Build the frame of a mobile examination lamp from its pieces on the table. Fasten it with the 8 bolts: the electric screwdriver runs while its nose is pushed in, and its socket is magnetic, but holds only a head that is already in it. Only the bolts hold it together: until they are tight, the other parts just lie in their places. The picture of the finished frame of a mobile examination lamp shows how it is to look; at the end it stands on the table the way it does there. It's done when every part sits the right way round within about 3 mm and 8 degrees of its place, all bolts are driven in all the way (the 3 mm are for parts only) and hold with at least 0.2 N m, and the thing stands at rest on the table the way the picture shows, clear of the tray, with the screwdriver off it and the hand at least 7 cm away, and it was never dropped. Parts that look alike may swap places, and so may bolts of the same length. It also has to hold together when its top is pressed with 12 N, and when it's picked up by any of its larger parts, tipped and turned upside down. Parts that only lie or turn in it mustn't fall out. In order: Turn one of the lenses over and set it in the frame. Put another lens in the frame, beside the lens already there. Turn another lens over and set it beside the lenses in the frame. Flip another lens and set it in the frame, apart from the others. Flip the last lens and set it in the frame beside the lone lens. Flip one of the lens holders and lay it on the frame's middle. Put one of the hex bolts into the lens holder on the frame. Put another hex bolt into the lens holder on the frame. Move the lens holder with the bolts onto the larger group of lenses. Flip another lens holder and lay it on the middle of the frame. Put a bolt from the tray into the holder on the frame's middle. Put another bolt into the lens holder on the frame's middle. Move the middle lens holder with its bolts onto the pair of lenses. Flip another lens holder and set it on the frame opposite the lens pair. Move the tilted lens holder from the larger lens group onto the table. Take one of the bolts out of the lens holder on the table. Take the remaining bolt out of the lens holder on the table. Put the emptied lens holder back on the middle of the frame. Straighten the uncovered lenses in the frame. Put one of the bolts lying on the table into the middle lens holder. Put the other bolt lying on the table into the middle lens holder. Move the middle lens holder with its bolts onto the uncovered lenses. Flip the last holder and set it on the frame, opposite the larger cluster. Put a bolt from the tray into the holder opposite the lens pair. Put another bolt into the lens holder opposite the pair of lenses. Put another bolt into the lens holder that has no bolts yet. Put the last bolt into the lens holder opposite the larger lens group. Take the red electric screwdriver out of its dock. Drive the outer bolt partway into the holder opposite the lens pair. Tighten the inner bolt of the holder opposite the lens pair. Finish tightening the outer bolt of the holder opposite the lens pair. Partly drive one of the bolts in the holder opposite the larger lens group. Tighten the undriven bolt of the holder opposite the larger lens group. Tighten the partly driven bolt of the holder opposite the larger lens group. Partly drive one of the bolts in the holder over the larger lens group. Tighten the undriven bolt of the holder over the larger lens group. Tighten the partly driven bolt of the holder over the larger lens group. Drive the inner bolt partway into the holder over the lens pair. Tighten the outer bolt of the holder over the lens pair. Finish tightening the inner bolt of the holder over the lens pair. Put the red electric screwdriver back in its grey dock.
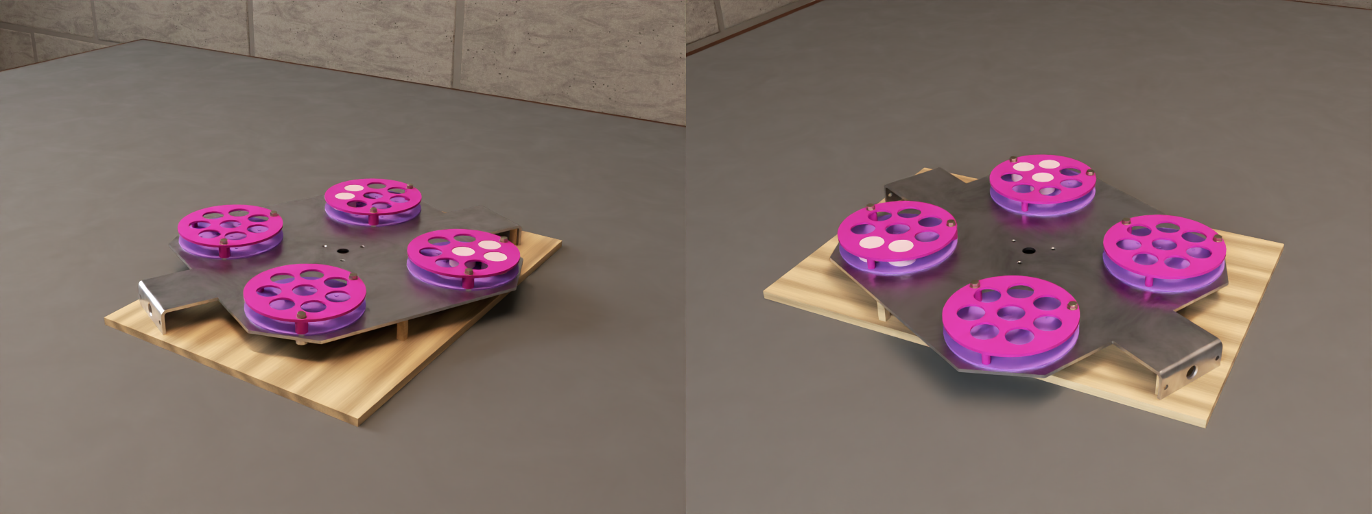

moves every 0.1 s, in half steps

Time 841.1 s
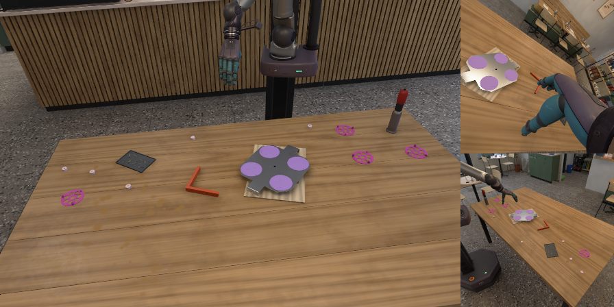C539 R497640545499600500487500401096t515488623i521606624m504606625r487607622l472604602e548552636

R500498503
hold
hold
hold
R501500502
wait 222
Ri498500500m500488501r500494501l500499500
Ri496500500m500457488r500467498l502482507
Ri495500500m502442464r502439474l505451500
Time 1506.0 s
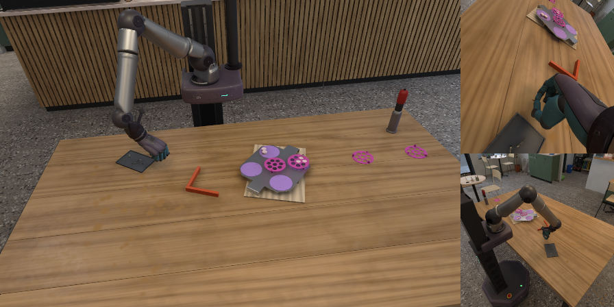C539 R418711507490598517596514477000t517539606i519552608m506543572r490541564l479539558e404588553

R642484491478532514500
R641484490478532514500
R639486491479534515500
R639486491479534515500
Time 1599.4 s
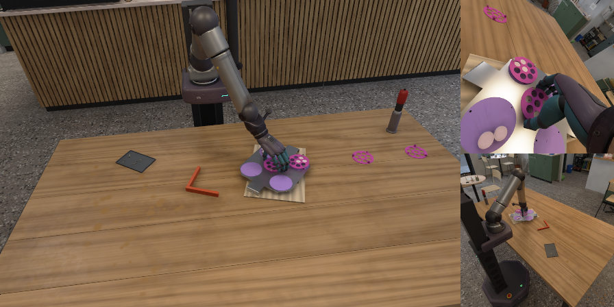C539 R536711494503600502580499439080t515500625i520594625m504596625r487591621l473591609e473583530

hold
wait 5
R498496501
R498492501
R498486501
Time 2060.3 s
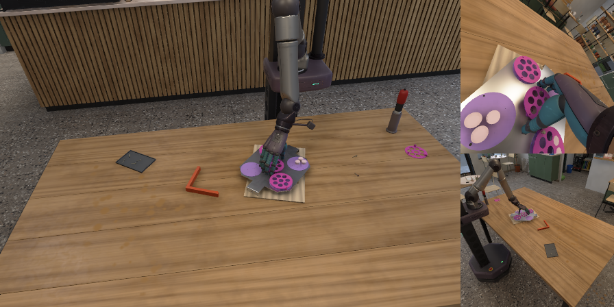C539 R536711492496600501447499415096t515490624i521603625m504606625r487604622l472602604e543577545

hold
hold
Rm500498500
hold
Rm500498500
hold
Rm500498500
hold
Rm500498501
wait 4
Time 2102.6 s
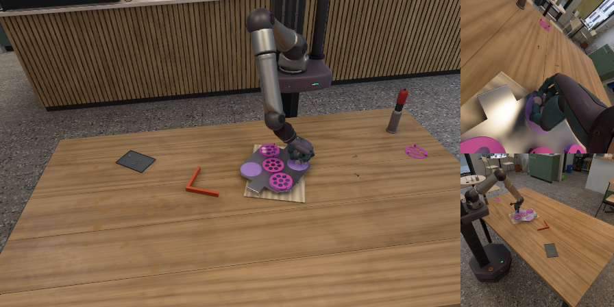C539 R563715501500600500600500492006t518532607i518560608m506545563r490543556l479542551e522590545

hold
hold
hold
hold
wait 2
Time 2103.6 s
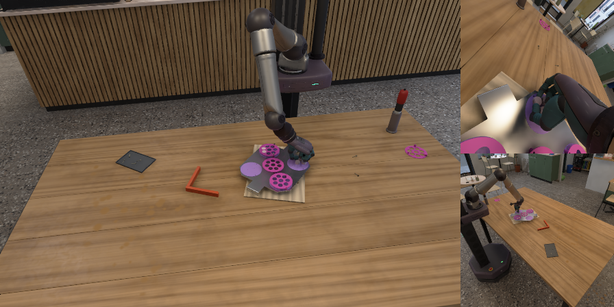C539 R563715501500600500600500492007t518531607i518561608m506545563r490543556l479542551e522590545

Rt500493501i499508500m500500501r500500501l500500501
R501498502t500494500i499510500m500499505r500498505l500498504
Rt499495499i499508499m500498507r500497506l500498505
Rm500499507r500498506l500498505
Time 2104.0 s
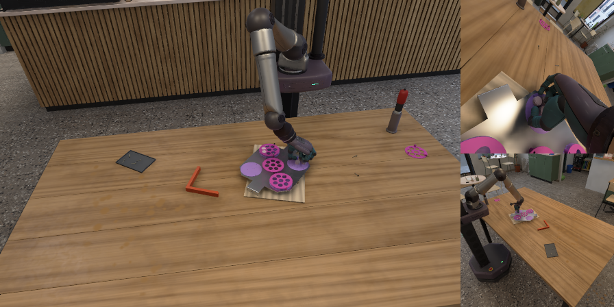C539 R562715501500600500600500491018t517524606i517571608m506543569r490540561l479540556e522590546

Ri500500499m500500506r500499505l500499504
Ri500498500
Rt500501500r500500502
Rm500500501l500500501
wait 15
R500494503
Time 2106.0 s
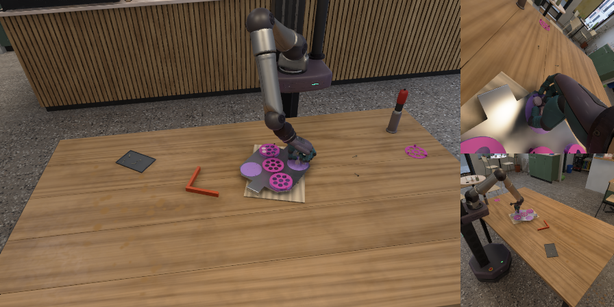C539 R563715501500600500600500492017t517524606i517570607m506543574r490540566l479539560e522590546

R500490503
R500482500498502501500
R500476500501504504500
R499472498502510506500
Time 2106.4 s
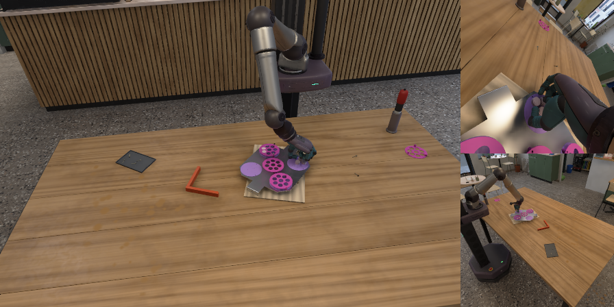C539 R562713501500600500600500491017t517524606i517570607m506543574r490540566l479539560e522588547

R499470498505516511500
R500472497508522514500
R501476494510528517500
R500480493510534520500
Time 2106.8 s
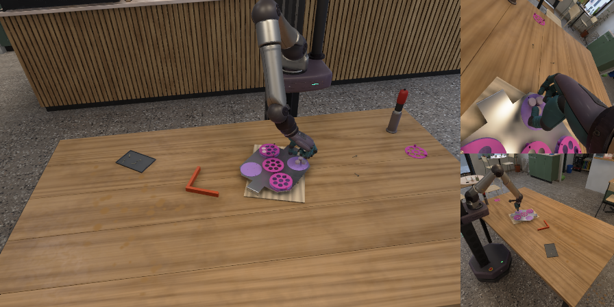C539 R562709500493600504598507481017t517524606i517570607m506543574r490540566l479539560e528582548

R497482492510538520500
R497482492507542520500
R497482492503542518500
R496482495500544517500
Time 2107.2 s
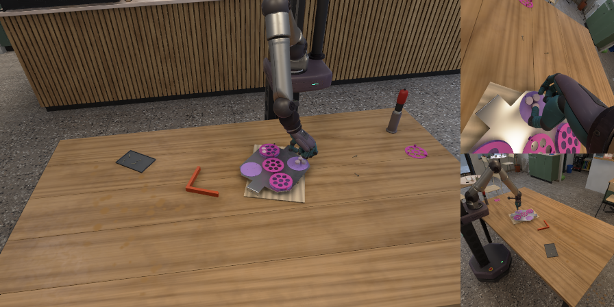C539 R561706499485598511590518461017t517524606i517570607m506543574r490540566l479539560e536577548

R495482496498544514500
R494482495493546510500
R494482495490546507500
R494482495488546504500
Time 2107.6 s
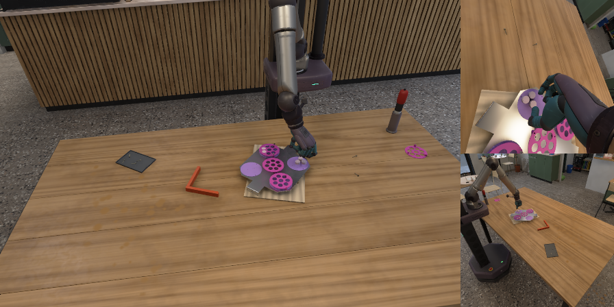C539 R560704498482597513576523440017t517524606i517570607m506543574r490540566l479539560e541572551

R494480495486544498500
R492482496485544493500
R490482497485542489500
R488482497482540486500
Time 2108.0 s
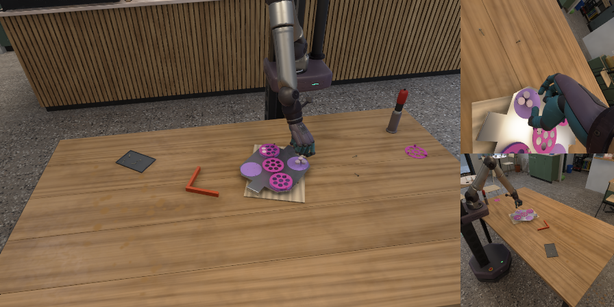C539 R560701497487599510560516422017t517524606i517570607m506543574r490540566l479539560e537570556

R488482497483534483500
R489484498484530482500
R492484499487522485500
R496488498489516488500
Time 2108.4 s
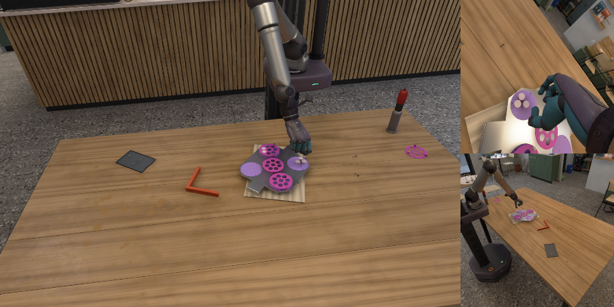C539 R558699496495600504547505412017t517524606i517570607m506543574r490540566l479539560e521574563

R497492500493510493500
R497496500496506495500
hold
hold
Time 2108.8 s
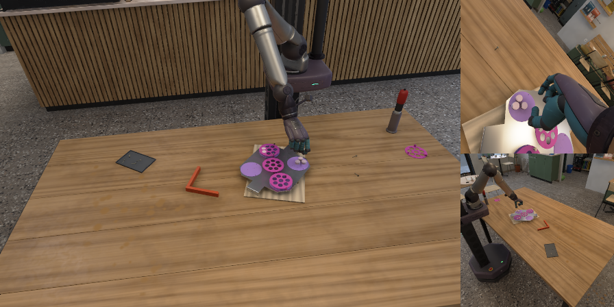C539 R558698496500600500542500409017t517524606i517570607m506543574r490540566l479539560e515576565

R501498502
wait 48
R501502502
R501510502
R501524502t500501500i500498500
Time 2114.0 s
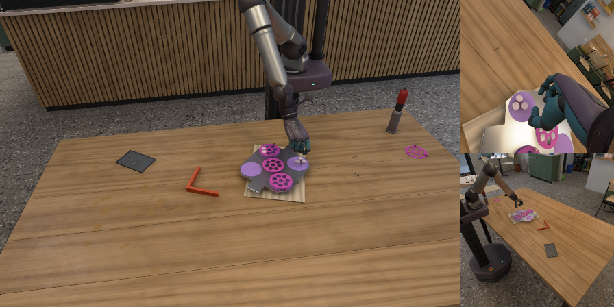C539 R558698496500600500542500409017t517524606i517570607m506543574r490540566l479539560e514577565

R500540503t500503499i500496499m500500497r500501498l500501498
R500554503t501505499i501495499r500500497l501500497e445570483
R500562503t500500501i500501500m500500501r500500501l500500501
R500560503t500498501l500500502
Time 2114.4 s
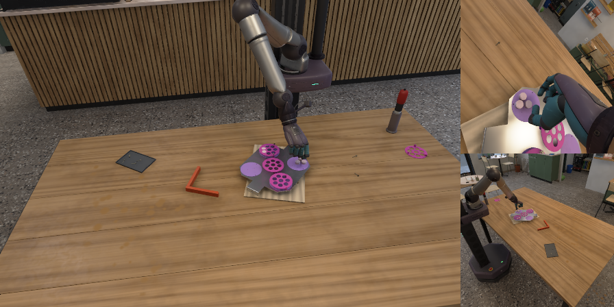C539 R558704496500600500542500409012t517528605i518566607m506543571r490540564l479539557e508586563

R500552503l500500502
R501542502
R501530502
R501520502
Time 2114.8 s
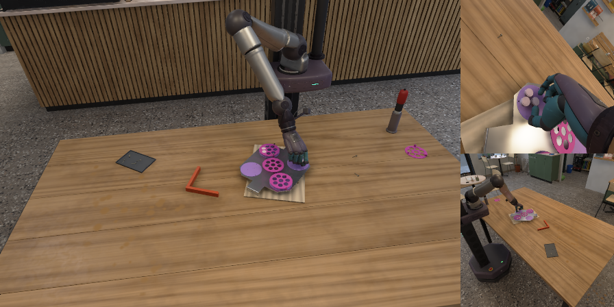C539 R558713496500600500542500409016t517526606i517569607m506543574r490540566l479539560e502595561

R501512502
hold
hold
hold
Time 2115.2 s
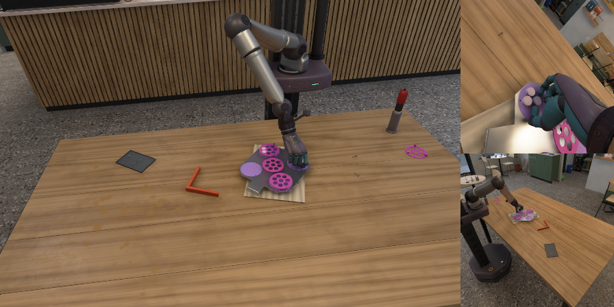C539 R558715496500600500542500409016t517526606i517569607m506543574r490540566l479539560e501597560

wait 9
R500500503
hold
R500502503
hold
hold
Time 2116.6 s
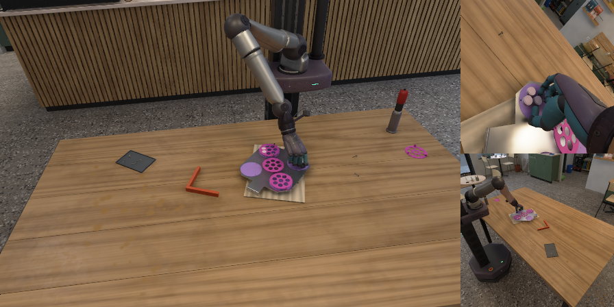C539 R558715496500600500542500409016t517526606i517569607m506543574r490540566l479539560e501598560

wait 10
Rt500505500i500496501
hold
Ri500495500
Ri501495500
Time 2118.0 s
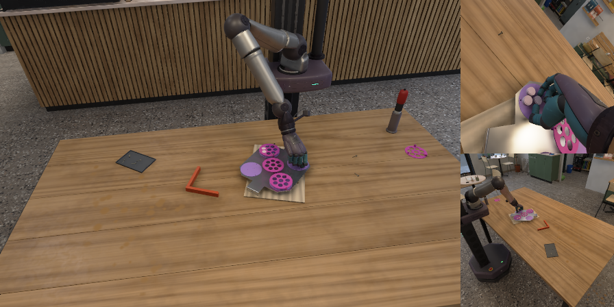C539 R558715496500600500542500409009t517530606i517565608m506543574r490540566l479539560e501598560

Ri501495500
Rt500499500i500499500
Rt500500499i500499499m500500499r500500499l500500499
Rt501503498i501496498m500500497r500500497l500500497
